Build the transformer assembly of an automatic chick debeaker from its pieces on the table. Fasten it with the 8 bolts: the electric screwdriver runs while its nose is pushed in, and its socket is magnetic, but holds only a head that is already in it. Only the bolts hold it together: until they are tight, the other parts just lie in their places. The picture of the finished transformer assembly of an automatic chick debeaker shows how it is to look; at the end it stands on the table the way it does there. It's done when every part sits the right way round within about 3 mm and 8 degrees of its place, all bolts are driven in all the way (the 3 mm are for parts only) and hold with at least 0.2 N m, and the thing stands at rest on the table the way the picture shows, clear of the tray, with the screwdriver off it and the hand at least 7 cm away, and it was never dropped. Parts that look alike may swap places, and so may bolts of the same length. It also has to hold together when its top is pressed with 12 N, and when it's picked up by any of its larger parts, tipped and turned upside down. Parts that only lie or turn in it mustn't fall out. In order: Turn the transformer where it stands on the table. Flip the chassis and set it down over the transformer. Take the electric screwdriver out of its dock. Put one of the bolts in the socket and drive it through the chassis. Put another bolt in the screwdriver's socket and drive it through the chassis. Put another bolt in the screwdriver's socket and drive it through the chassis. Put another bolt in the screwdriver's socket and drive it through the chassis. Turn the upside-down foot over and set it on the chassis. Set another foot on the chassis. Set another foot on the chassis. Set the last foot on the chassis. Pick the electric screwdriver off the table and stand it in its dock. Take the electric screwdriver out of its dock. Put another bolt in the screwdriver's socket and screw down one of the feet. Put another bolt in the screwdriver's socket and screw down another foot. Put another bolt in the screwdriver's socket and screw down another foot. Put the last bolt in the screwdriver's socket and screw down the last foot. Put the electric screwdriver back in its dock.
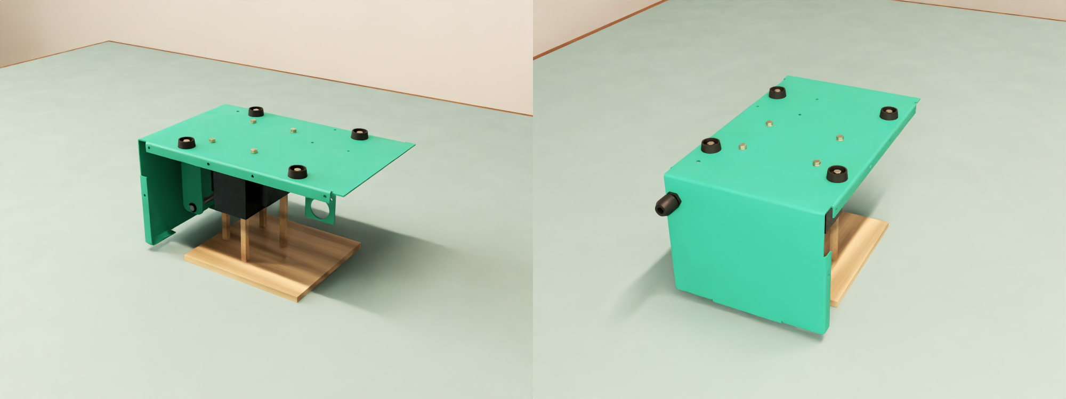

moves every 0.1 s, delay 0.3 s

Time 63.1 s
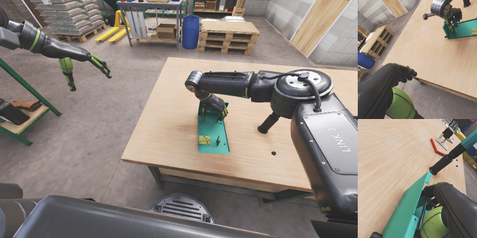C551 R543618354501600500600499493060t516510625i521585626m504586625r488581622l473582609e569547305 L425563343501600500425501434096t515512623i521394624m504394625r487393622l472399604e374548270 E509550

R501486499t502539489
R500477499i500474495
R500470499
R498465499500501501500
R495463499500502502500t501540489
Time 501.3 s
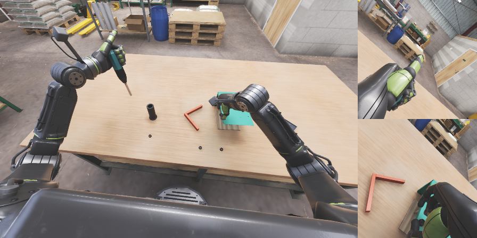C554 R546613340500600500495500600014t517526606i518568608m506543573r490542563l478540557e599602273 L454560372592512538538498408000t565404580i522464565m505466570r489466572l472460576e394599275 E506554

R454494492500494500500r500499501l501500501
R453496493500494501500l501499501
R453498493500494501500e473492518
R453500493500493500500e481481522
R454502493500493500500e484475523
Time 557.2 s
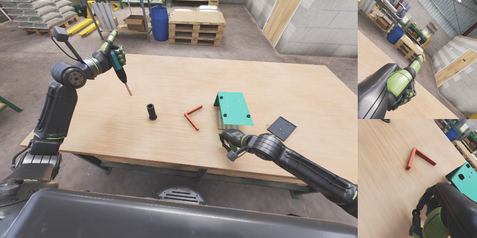C554 R555637311500600501465500594003t518534606i518560607m507545563r490543556l478542551e624591240 L454560373592512538538498408000t565404580i522464565m505466570r489466572l472460576e394599276 E506554

R509467516499495500500
R514474525499494500500
R518480533500492501500
R521484538500491501500
R522488540500491500500
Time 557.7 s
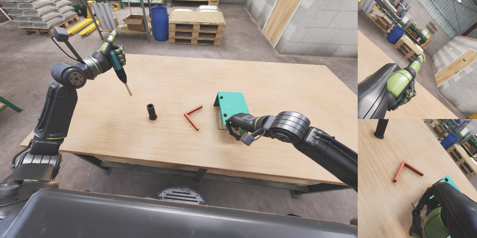C554 R558615316501600500461500592003t517534606i518560607m507545563r490543556l478542551e626584248 L454560373592512538538498408000t565404580i522464565m505466570r489466572l472460576e394599276 E506554

R522491540501491500500
R522494539501491500500
R522497540501491500500
R522500540501490500500
R522502541501490500500
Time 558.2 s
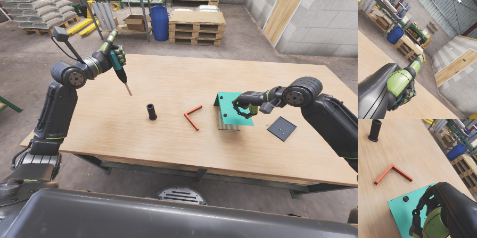C554 R569607336500600500446500584003t517534606i519560607m507545563r490543556l478542551e624581258 L454560372592512538538498408000t565404580i522464565m505466570r489466572l472460576e394599275 E506554

R522504540500491499500
R520505535500492499500
R518505530501493500500
R513503521501495500500
R508502514501497499500
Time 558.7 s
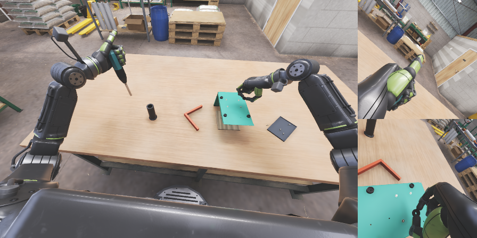C554 R581608359499600499432500573003t517534606i519560607m507545563r490543556l478542551e615581274 L454560372592512538538498408000t565404580i522464565m505466570r489466572l472460576e394599275 E506554

R504500506
hold
hold
Rt501505498
hold
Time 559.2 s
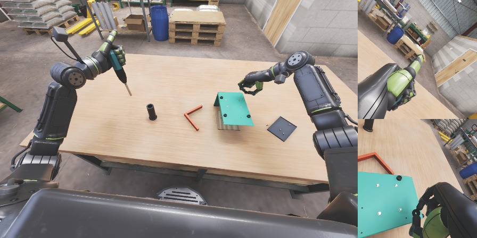C554 R586610370500600500426500567003t517534606i519560607m507545563r490543556l478542551e608578283 L454560372592512538538498408000t565404580i522464565m505466570r489466572l472460576e394599275 E506554

Rt501506498
hold
hold
Ri501494498
hold
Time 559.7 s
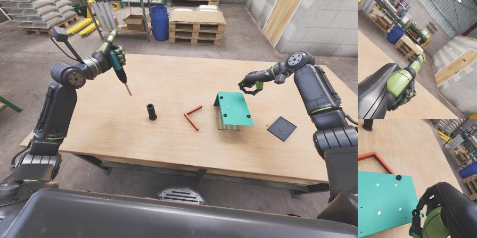C554 R587610370500600500426500567003t518534606i519560607m507545563r490543556l478542551e608578283 L454560372592512538538498408000t565404580i522464565m505466570r489466572l472460576e394599275 E506554

hold
R500502499t501506497i501494497
R500505499
R500510499
R500513499
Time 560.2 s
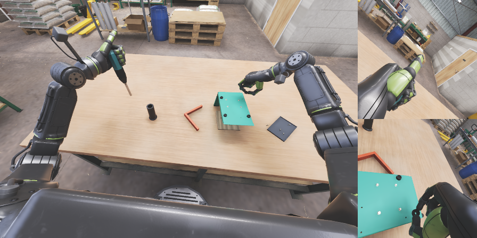C554 R587610370500600500426500567003t518534607i519560608m507545563r490543556l478542551e608578283 L454560372592512538538498408000t565404580i522464565m505466570r489466572l472460576e394599275 E506554

R500515499
R500515499
R500513499
R500509499
R500504499
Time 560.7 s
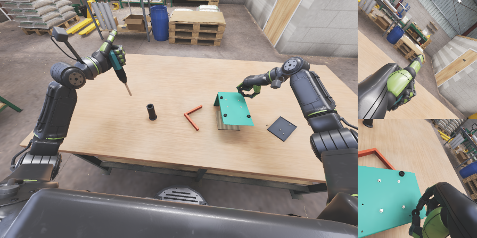C554 R587616370500600500426500567003t518534606i519560608m507545563r490543556l478542551e608580283 L454560372592512538538498408000t565404580i522464565m505466570r489466572l472460576e394599275 E506554

R500501499
hold
hold
hold
hold
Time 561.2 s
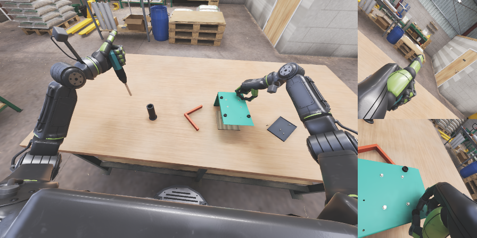C554 R587621370500600500426500567003t518534606i519560608m507545563r490543556l478542551e607582282 L454560372592512538538498408000t565404580i522464565m505466570r489466572l472460576e394599275 E506554

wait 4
R500500499
R500501499
R500502499t500506497 Lt497499500i500499496
Lt496498500i500499498m500499495r500500496l500501498
R501501499 Lt495498499
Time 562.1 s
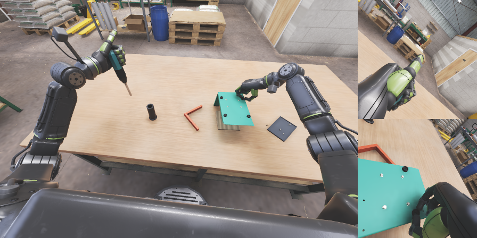C554 R587621370500600500426500567003t518534606i519560607m507545563r490543555l478542551e607582282 L454560372592512538538498408000t566405579i522464564m505465570r489465572l472460577e394599275 E506554

Lt495498499i500499498
Ri500496499 Lt496498499i500498499m500499496
R500500498 Lt496498499m500499496
Lt496498499i500498499m500499496
Rt501505498i501495498 Lm500499496
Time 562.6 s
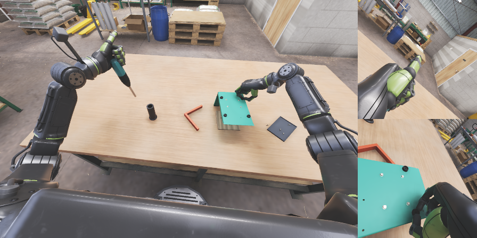C554 R587621371500600500426500567001t518536605i519558606m507545563r489544555l478542551e607582283 L454560372592512538538498408000t559402579i522462560m505464563r489465569l472461575e394599275 E506554

Li500498499
Lm500499497
Re494506502 Li501498499m500499497
Lm500498498
Li500498499
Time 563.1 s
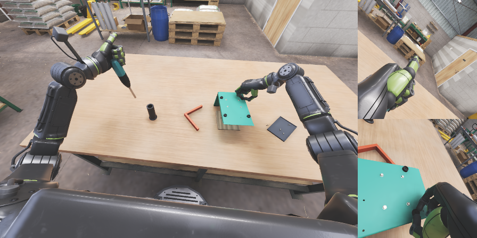C554 R587621370500600500426500567001t518536606i519558607m507545563r489544555l479542551e607582282 L454560372592512538538498408000t555400578i522460558m505462557r489465569l472461575e394599275 E506554

Rt500504499i500497499 Lm500498499
Rt500501500i500499500 Li500498499m500498499
Rt500499500i500501500 Lr500500496
Rt500496500i500503500 Li500498499m500498500r500500497
Rt500494501i499506500m500500501 L500500499500500500500i500498499m500498500r500500497l500501498
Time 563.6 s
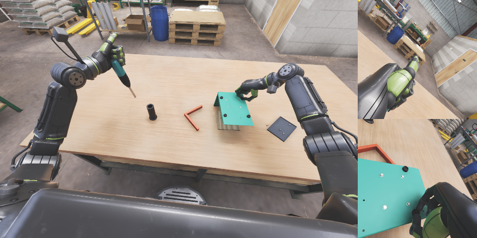C554 R587621370500600500426500567001t518536606i519558607m507545563r489544555l478542551e606584283 L454560372592512538538498408000t555400578i522457557m505460554r489465569l472461575e394599275 E506554

Rt500492502i499507501m500499505r500498504l500498504 Lr500500497
R500498499t500496501i499507502m500498507r501497506l500499505 L500499499i500498499m500498499r500500497
Rt500497500m500499507r500498507l500499506 Lm500498499r500500497l500501498
Rt500498500i499503501m500500506r500499506l500499505 Lr499500497
Rt500499500r500500504 Lm500498499r499500497
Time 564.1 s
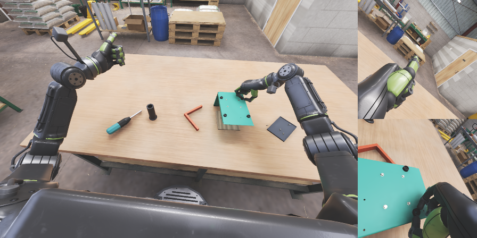C554 R587621370500600500426500567008t517531606i518563606m507544564r489543556l479541551e605584283 L454560372592512538538498408000t555400578i523454556m505457553r489465564l472462572e394599275 E506554

Rm500500503r500500503l500499502 Lr500500497l501500498
Rt500501500 Lr500499497
Ri500500501 Lr500499497
Lr500499497l500500498
Lr500499497
